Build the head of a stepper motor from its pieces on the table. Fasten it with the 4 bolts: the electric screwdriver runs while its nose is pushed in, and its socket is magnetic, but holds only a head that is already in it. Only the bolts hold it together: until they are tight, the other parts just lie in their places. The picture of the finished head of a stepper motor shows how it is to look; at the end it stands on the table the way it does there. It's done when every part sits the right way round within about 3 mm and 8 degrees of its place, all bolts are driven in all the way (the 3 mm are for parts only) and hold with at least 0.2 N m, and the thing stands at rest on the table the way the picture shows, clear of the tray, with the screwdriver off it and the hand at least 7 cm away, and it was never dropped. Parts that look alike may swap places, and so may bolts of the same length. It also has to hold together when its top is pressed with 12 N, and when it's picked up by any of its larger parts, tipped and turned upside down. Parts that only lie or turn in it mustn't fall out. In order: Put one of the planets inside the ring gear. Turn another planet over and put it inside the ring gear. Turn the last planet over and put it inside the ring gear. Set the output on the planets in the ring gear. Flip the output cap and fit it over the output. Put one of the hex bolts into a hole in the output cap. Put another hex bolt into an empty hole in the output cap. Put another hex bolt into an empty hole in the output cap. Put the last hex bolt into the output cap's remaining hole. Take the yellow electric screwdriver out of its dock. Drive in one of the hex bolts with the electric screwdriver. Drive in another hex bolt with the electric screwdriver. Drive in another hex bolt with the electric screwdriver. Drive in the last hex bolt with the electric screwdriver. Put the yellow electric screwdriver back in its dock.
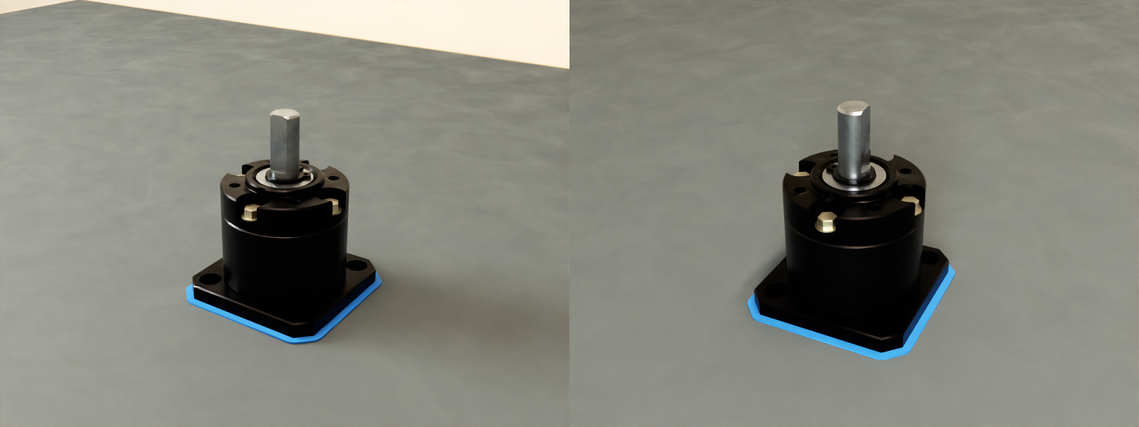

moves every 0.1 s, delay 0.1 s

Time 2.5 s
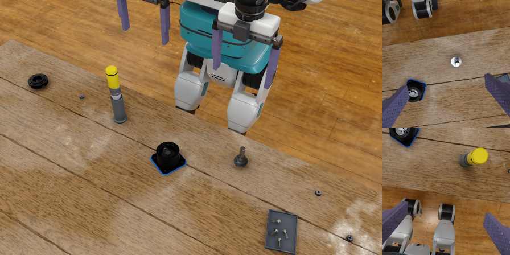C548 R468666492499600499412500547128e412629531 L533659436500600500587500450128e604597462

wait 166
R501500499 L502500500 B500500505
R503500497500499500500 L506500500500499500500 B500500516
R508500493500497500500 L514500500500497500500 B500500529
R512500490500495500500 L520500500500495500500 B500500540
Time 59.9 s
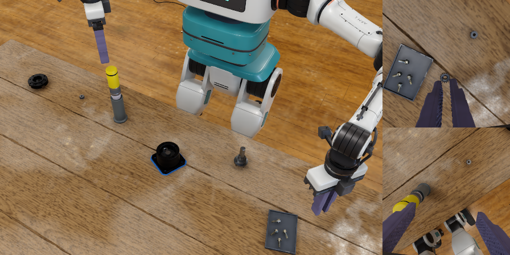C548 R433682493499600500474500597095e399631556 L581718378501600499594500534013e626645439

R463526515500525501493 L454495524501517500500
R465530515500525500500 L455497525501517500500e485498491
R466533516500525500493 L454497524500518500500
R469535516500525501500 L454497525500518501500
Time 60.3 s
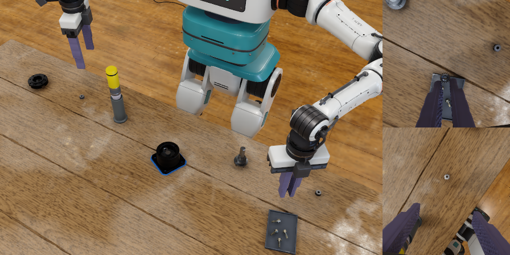C548 R417695499500600500513500599081e399637570 L561716388501600500600499508013e621645436

R473538514500525501493 L455499526501518501500
R477541511500525500500 L455500526501518500500e475499489
R480543509500525500493 L455501525500517500500
R483542508500523501500 L456501525500517500500
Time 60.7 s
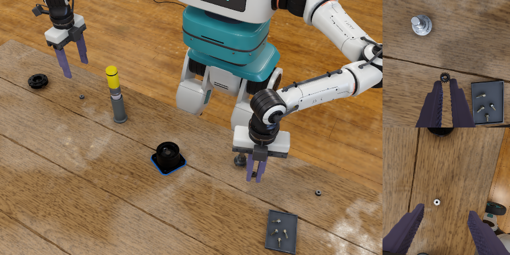C548 R405712504500600501549499587067e400641578 L541716399501600500598499480013e611646431

R486537506500520501493 L457501526500518501500
R490530504499516500500 L457500526500518501500
R494521502499511500493 L456502525500517500500e464500493
R497512502500506501500e500503500 L455504525500517500500
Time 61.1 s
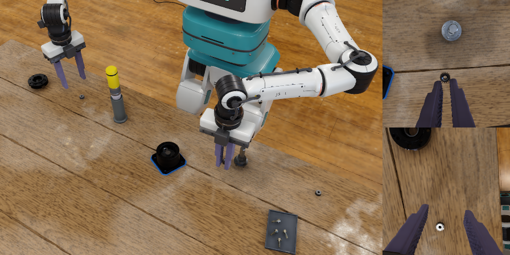C548 R400727506500600501572499570053e401645580 L521716411500600499589500455013e598647427

R499505501500502501493 L454505524501518500500
L454506523500518501500
R500501500500500500493 L456509524500517501500
R500499500 L459508522500516501500
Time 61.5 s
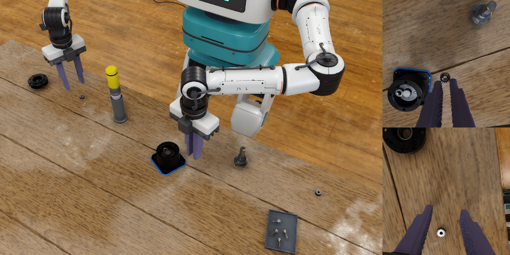C548 R399730506499600501574500567039e401645580 L501719421500600500574500432013e579647425

R500499500500500500493 L464508518500515501500
L472507513500512501500
L480506509500508500500
L488504506500504500500
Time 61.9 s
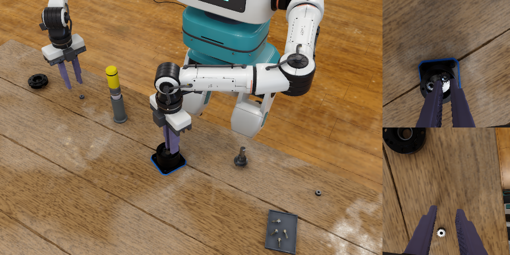C548 R399729506499600501574500567032e401645580 L487722428500600500559500419013e563650428

L495502503
hold
hold
hold
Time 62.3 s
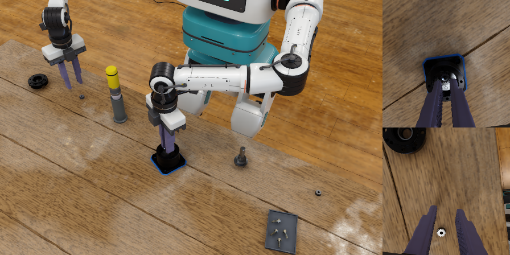C548 R399729506499600501574500567032e401645580 L485723429500600500557500418013e560650429

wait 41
L499501500
L499503500499498500500
L499504501499497500500
L499504501
L500504501
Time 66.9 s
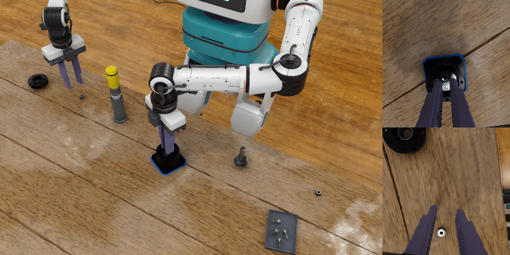C548 R399729506499600501574500567032e401645580 L484724429500600499559499419013e560651429

L501503501
L502503501
L501503501
L501503501
